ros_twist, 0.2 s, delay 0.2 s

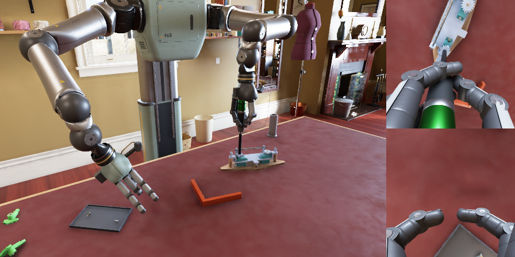R 474 -367 819, 0 50 -86, 100 0 0, 15, tips 0 -18 129, 23 100 132, 0 15 130, -23 103 129. L 489 52 953, 3 -5 -100, 100 0 3, 22, tips 0 9 144, 23 6 140, 0 -31 149, -23 2 141. Base. Camera 1122 -569 1256, -79 50 -35, 54 84 -2

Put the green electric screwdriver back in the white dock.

right_twist: {linear: {x: 0.000, y: 0.000, z: 0.000}, angular: {x: 0.00, y: 0.00, z: 0.00}}
right_gripper: {position: 0.015}
right_thumb: {thumb_x: 0.000, thumb_y: 0.000, thumb_z: 0.000}
right_index: {index_x: 0.000, index_y: 0.000, index_z: 0.000}
right_middle: {middle_x: 0.000, middle_y: 0.000, middle_z: 0.000}
right_ring: {ring_x: 0.000, ring_y: 0.000, ring_z: 0.000}
left_twist: {linear: {x: -0.002, y: 0.020, z: 0.019}, angular: {x: -0.12, y: 0.00, z: 0.00}}
left_gripper: {position: 0.007}
left_thumb: {thumb_x: 0.000, thumb_y: 0.000, thumb_z: 0.000}
left_index: {index_x: 0.000, index_y: 0.000, index_z: 0.000}
left_middle: {middle_x: 0.000, middle_y: 0.000, middle_z: 0.000}
left_ring: {ring_x: 0.000, ring_y: 0.000, ring_z: 0.000}
cmd_vel: {linear: {x: 0.000, y: 0.000}, angular: {z: 0.00}}
